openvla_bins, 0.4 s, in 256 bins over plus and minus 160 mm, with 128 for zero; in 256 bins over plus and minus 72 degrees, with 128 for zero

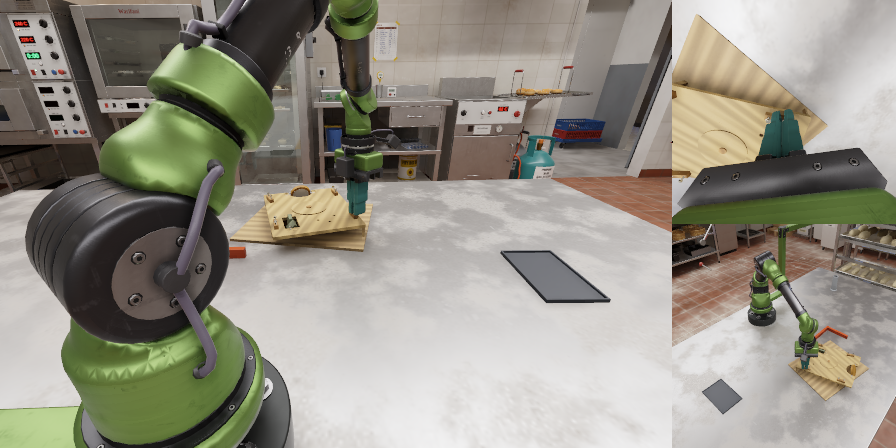R 46 -35 674, 1 90 43, 66 32 -69, 5. Camera 314, -1 -90 -43

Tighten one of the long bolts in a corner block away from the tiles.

129 128 128 128 140 134 17
